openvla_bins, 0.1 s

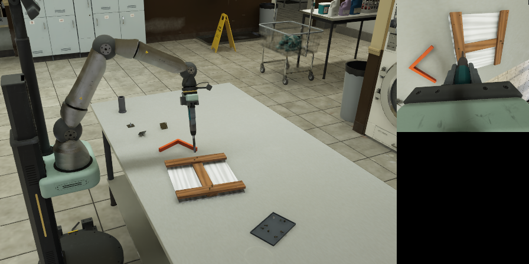R -26 -47 1696, 8 99 13, 23 11 -97, 27. Base. Camera 919, 0 -89 -45

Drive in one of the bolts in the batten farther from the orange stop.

132 128 123 141 127 131 2 128 128 128
